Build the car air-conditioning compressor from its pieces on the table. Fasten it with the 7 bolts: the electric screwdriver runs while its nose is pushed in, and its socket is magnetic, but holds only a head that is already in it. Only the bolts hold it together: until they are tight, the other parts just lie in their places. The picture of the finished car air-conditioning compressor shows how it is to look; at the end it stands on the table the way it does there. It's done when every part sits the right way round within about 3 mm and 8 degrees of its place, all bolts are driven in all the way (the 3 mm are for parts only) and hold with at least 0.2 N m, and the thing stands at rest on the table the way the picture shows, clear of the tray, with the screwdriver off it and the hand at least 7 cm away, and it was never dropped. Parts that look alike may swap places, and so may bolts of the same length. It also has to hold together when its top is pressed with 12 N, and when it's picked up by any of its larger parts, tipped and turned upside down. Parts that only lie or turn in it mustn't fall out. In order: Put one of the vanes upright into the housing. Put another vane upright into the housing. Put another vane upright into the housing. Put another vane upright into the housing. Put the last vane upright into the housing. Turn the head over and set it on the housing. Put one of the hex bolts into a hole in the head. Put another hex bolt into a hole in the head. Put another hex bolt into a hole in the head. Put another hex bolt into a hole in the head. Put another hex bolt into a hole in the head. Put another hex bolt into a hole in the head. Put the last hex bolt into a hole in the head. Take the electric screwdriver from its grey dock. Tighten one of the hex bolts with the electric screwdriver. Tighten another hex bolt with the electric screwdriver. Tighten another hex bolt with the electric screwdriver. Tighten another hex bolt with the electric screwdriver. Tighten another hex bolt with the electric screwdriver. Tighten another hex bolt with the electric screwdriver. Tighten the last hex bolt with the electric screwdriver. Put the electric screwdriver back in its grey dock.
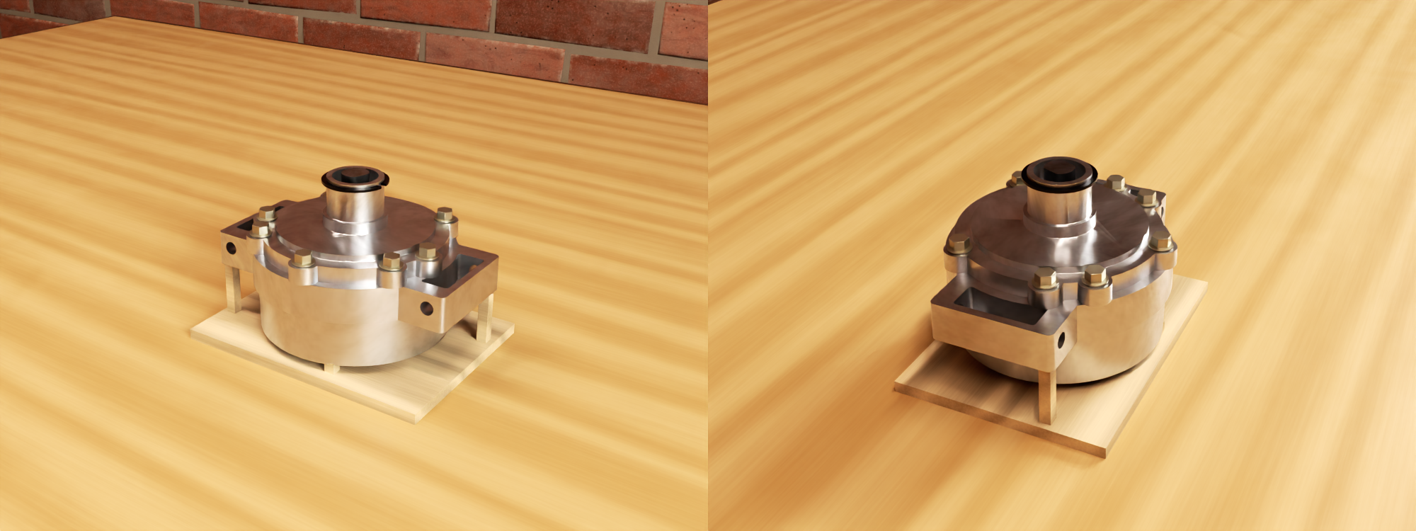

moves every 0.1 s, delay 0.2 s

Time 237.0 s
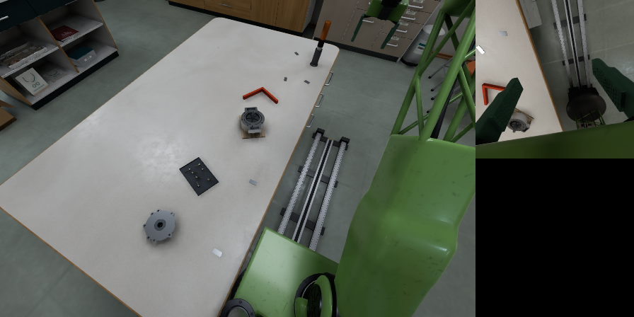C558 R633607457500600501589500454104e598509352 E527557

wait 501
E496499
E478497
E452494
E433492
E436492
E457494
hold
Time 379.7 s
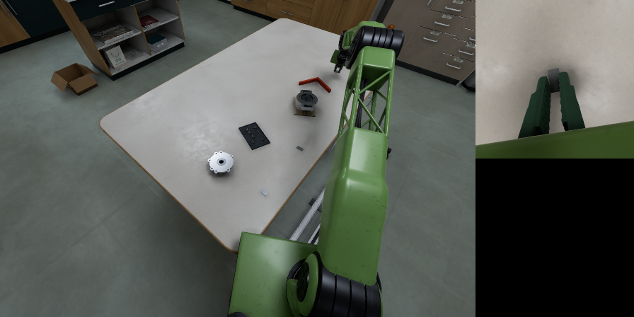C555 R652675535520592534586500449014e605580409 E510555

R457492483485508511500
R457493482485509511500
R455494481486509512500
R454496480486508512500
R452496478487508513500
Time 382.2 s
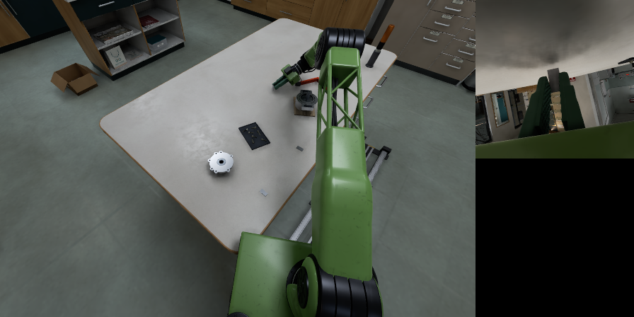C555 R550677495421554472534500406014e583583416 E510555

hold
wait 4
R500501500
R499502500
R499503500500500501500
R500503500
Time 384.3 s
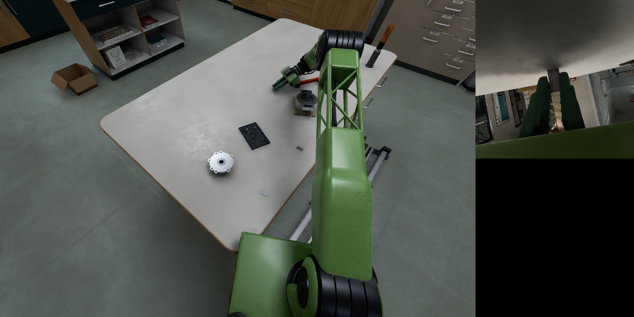C555 R550679495420553472533500406014e583584416 E510555

hold
hold
hold
hold
hold
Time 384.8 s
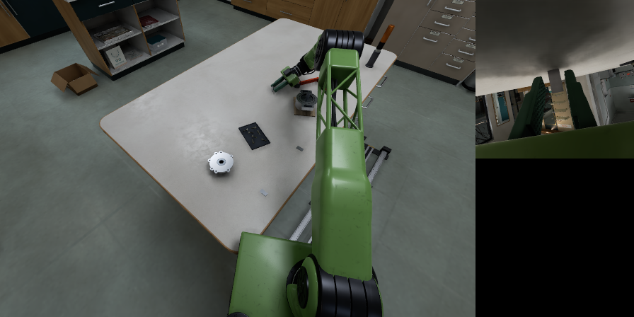C555 R549679495420553472533500406028e583584416 E510555

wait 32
R501496500
R503487501500498499500
R504482501501495497500
R502486500502491494500
R501493499503487492500
R500497499504485491500
R500499498505484492500
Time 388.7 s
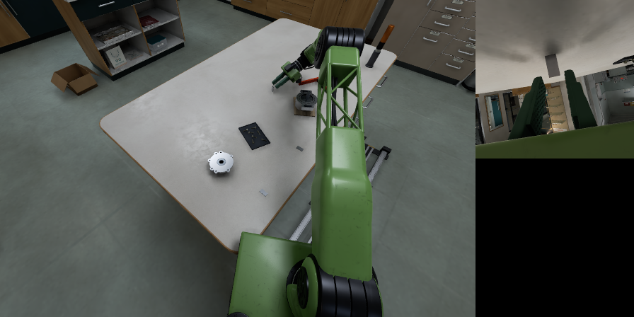C555 R550673496425557467540500408028e581582416 E510555

R500498498506484492500
R501499499506484492503
R501498499507484492503
R500500498507484492495
R501499498507484493500
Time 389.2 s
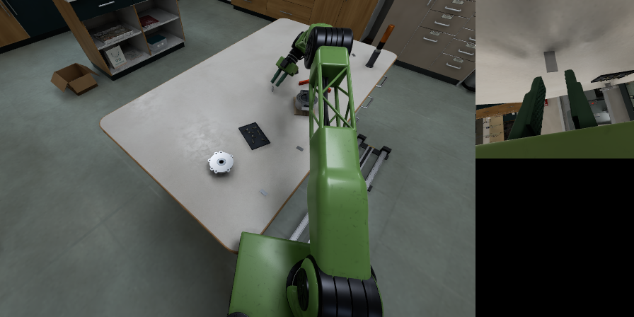C555 R551672495446571455564501424032e573583417 E510555

R501500499508484493495
R501500499508484494500
R502500498509484494500
R504504499509485495500
R502502499509485495500
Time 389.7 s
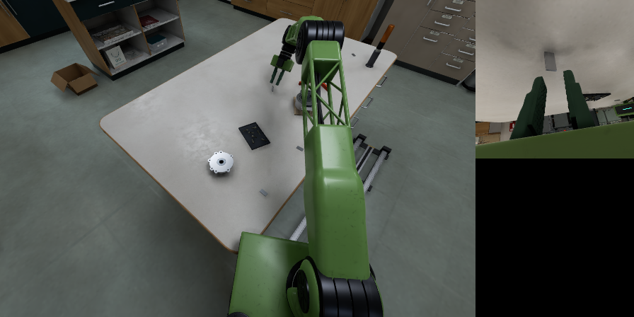C555 R551672494469583453584501446026e564577416 E510555

R502502499509484495500
R502502499510484496500
R502501501510484497500
R501501501510484498500
R500501501511485498500
